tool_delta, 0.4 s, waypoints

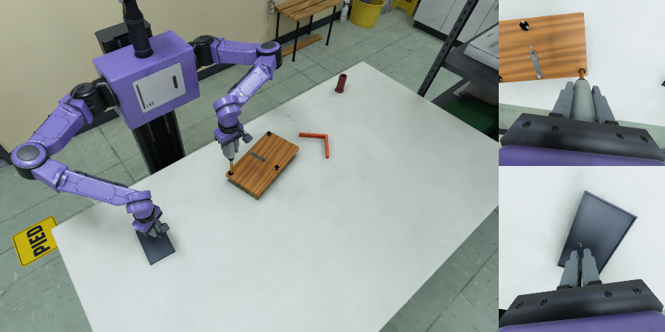R -342 1049 502, -1 100 0, -41 0 -91, 10. L -66 891 752, 1 100 -1, -79 0 -61, 32. Base. Camera 1088, 0 79 61, 100 0 0

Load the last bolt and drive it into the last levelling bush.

R502501508500500493501 L501500501500500500468 B500500500
